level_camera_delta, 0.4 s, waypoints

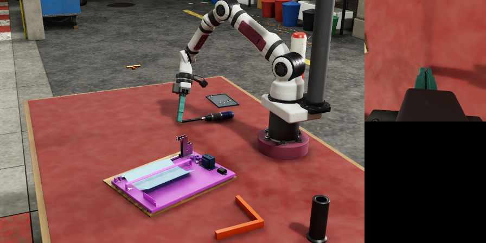R -21 672 1638, -14 89 -44, -21 40 89, 2. Camera 1456, -1 38 92, 100 2 0

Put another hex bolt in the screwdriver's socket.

R502503503472500493498
